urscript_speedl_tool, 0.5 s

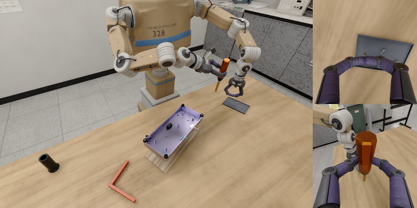R 308 384 653, 89 39 23, 17 18 -97, 22, tips 0 -19 145, 0 20 146. L 490 668 797, 3 100 5, 87 0 -50, 0, tips 0 7 130, 0 -6 130. Base. Camera 717, -1 68 74, 100 2 0

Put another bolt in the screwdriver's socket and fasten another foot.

speedl(in_tool([-0.002, 0.000, 0.001, 0.00, 0.00, 0.00]), a=5) # right
rq_move(241) # right
set_thumb([0.000, 0.000, 0.000]) # right
set_index([0.000, 0.000, 0.000]) # right
speedl(in_tool([-0.013, -0.007, -0.041, 0.12, 0.05, -1.69]), a=5) # left
rq_move(255) # left
set_thumb([0.000, 0.000, 0.000]) # left
set_index([0.000, 0.000, 0.000]) # left
set_base([0.000, 0.000, 0.000])
